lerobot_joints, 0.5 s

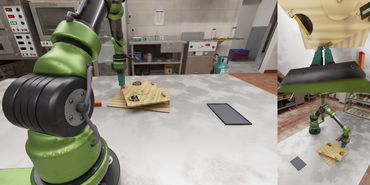R joints 17 44 18 82 -33 67 -97, 501 -47 58, 0 0 -100, -99 11 0, 12. Camera -174 -122 314, 90 -2 -43, -3 -100 -1
{"j1.pos": 17.1, "j2.pos": 43.7, "j3.pos": 18.1, "j4.pos": 81.5, "j5.pos": -33.2, "j6.pos": 66.6, "j7.pos": -97.3, "grip.pos": 12}

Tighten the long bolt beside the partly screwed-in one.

{"j1.pos": 22.2, "j2.pos": 44.5, "j3.pos": 25.8, "j4.pos": 82.6, "j5.pos": -39.8, "j6.pos": 67.6, "j7.pos": -133.4, "grip.pos": 12}
